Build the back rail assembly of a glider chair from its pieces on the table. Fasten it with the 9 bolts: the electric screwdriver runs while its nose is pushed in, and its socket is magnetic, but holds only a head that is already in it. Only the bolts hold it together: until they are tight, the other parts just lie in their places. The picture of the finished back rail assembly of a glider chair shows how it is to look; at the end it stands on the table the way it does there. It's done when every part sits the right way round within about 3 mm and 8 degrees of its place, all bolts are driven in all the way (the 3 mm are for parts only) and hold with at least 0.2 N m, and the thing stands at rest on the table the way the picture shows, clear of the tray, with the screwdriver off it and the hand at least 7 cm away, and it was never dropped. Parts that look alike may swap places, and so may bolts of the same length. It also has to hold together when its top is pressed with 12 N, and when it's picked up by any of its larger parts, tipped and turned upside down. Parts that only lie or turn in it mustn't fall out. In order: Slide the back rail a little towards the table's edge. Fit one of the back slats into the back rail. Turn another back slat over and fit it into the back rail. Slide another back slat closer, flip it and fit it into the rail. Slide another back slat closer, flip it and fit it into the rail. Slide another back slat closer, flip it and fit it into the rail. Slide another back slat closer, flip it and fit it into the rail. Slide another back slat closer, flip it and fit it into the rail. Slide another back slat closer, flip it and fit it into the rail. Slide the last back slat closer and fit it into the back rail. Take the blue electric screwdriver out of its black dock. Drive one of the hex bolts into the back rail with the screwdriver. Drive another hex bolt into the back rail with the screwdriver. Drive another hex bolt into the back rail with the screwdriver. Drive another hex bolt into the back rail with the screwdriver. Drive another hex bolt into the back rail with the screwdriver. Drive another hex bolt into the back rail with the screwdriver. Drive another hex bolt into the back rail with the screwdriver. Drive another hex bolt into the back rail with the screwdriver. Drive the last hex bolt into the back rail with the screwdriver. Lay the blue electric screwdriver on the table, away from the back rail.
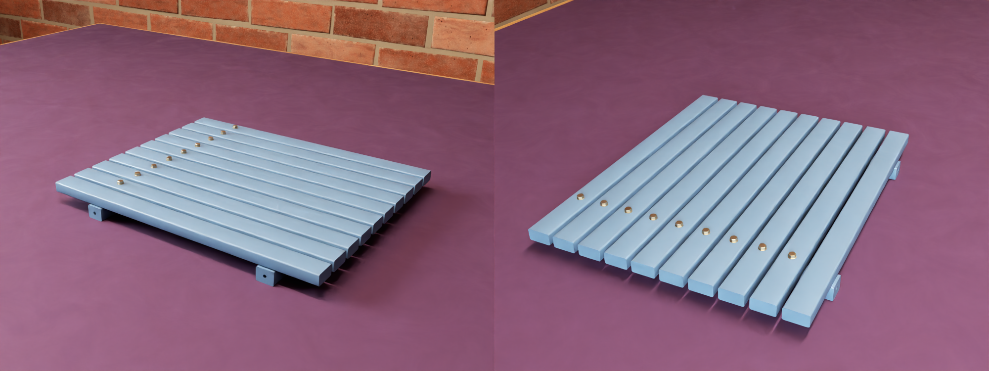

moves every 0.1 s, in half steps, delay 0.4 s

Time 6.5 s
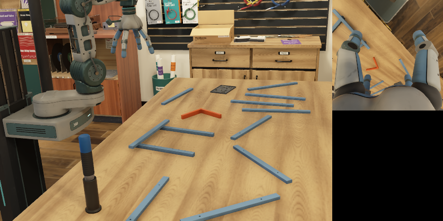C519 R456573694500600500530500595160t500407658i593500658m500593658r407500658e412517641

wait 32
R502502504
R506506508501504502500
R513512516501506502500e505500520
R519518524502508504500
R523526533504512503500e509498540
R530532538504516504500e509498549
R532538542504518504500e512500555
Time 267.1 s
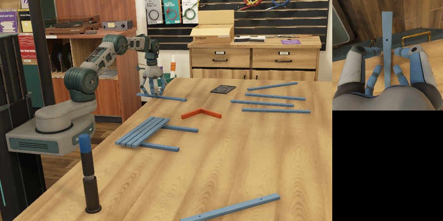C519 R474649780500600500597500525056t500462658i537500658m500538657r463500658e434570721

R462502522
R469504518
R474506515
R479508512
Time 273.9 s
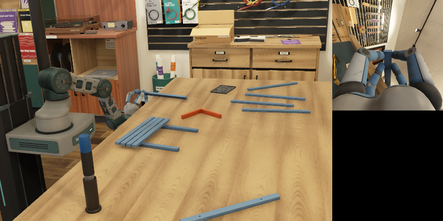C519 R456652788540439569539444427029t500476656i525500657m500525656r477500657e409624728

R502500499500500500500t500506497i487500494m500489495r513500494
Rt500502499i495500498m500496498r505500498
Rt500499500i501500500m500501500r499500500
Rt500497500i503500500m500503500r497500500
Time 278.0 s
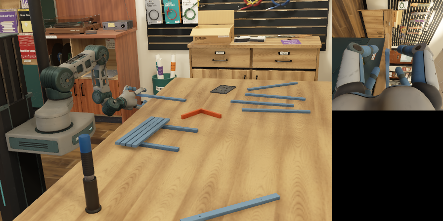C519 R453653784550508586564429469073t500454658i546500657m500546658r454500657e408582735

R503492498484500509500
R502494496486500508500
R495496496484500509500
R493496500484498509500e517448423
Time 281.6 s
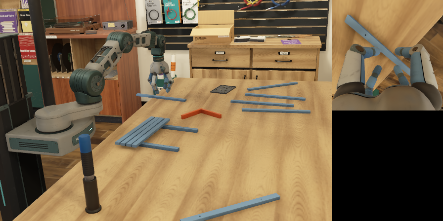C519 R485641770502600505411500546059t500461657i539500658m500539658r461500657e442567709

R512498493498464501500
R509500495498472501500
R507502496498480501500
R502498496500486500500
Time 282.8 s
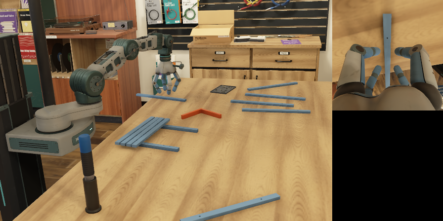C519 R492641766499600500403499475059t500461658i538500658m500539658r461500657e448574710

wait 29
R500504500
R502514499
R502524499
R501528502500498500500
R501528502
R500526500
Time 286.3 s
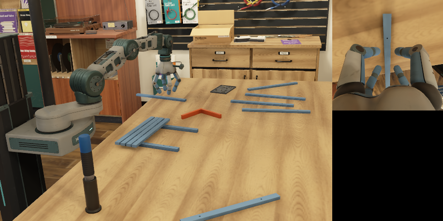C519 R492642766499600500403500475059t500461658i538500658m500539658r461500657e448574710

R499520498
R500514500
R500508500
R500506500
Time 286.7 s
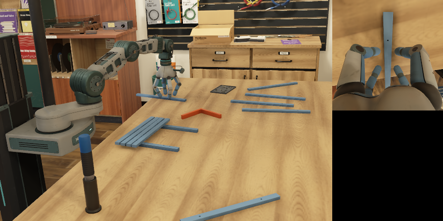C519 R493648766499600500403499474059t500461658i538500658m500539658r461500657e448576710

hold
Ri501500500
Rt500501500
hold
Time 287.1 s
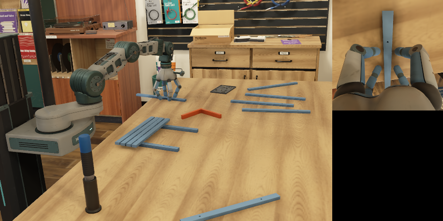C519 R493651766499600500403499474059t500461658i538500658m500539658r461500657e448577710

hold
Rm500499500
R500502500
R500498500
R500496500i501500500
R501494502
hold
Rm500501500
R499500498
Rt500505500i495500500m500495500r505500500
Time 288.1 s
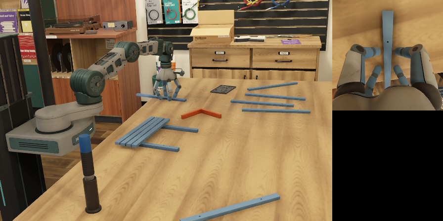C519 R493650766499600500403499474058t500462657i539500657m500538658r461500657e448577710

hold
R500500500t500505500i495500500r505500500
Rt500505500i495500500m500495500r505500500
Rt500505500i495500500m500495500r505500500
Rt500505500i495500500m500495500r505500500
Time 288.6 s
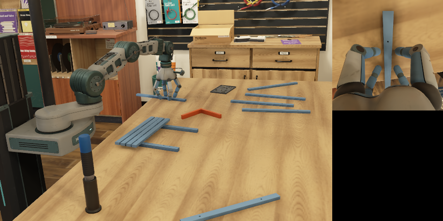C519 R493650767499600500403499474057t500463658i539500657m500538658r462500657e448577710

Rt500505500i495500500m500495500r505500500
Rt500505500i495500500m500495500r505500500
Rt500505500i495500500m500495500r505500500
Rt500505500i495500500m500495500r505500500
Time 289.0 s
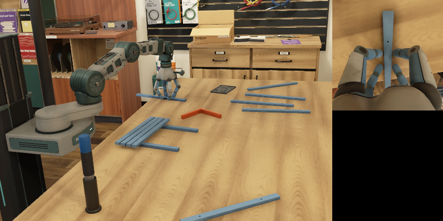C519 R493650767499600500403499474043t500469658i532500657m500532658r468500657e448577710

Rt500500499i499500500m500500499r505500500
Rt500502499i498500499m500498499r501500499
Rt500506497i492500496m500491496r506500497
Rt500510496i485500493m500484494r513500494
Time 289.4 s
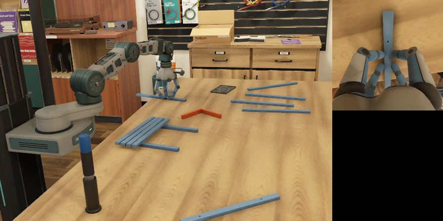C519 R493650767499600500403499474033t500475658i527500658m500527658r474500657e448577710

Rt500512495i481500492m500481492r517500492
Rt500506498i491500497m500490496r508500497
Rt500503499i495500498m500494497r504500498
Rt500504499i494500498m500493497r506500498
Rt500505498i492500497m500492496r507500497
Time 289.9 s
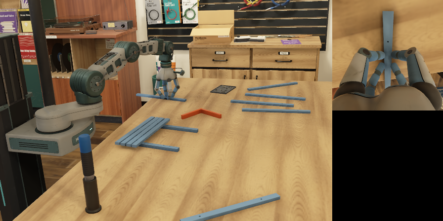C519 R493650767499600500403500474027t500478657i524500656m500524657r477500656e448577710

Ri491500496m500490496r508500496
Rt500506497i490500495m500489495r509500495
Rt500507497i489500495m500488495r511500495
Rt500508496i488500494m500487494r512500494
Ri486500494m500486493r513500494
R500500500t500509496i486500493m500485493r514500493
R500494500
R500484500
R499472498
R499460498
R501454497500502500500
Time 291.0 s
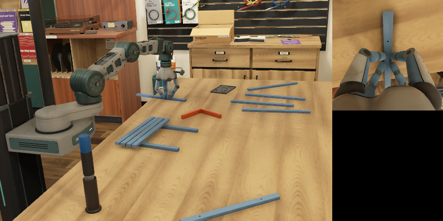C519 R493649767499600500403499474022t500480656i521500656m500521656r480500656e448577710

R500458488500514500500
R498468473498528501500
R500482456498544501500
R499492447500556500500
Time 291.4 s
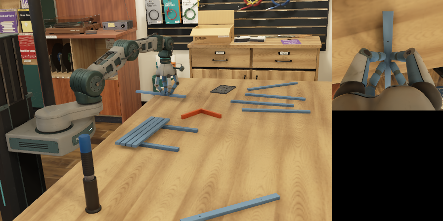C519 R492643766500600500403500475022t500480656i521500656m500521656r480500656e448575710

R500498440500564500500
R499498438500568500500
R498498437500568500500
R497498435501570502500
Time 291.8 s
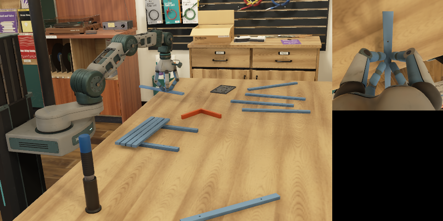C519 R493638760500600500400500499022t500480656i521500656m500521656r480500656e447569706

R498498434501570502500
R498498434499570503500
R498498434498570501500
R498498434498570501500
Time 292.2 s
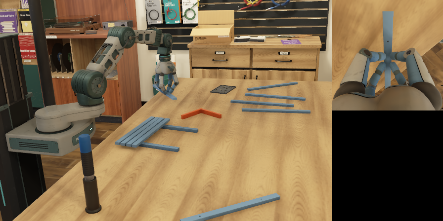C519 R492638747500600500411500546022t500480656i521500656m500521656r480500656e446558695

R499498436500570500500
R499498436500570500500
R499498436501570502500
R499500436501570502500
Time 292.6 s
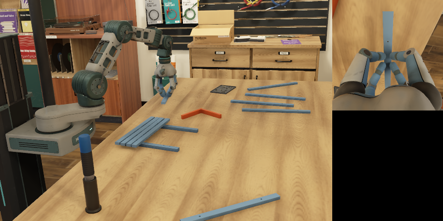C519 R492637733500600500446500584022t500480656i521500656m500521656r480500656e444550685

R498500434498570501500
R497500435498570501500
R498498434500570500500
R500500433500570500500
